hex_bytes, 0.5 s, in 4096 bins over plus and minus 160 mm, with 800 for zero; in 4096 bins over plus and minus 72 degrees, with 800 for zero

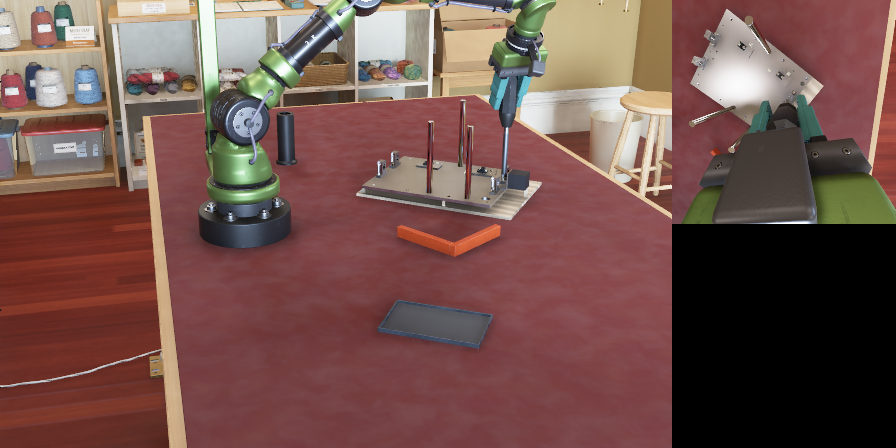R 329 423 1710, -13 92 37, 94 0 34, 37. Camera 617, 0 37 93, 100 1 0

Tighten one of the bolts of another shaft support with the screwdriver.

8727EA74D800800800C85
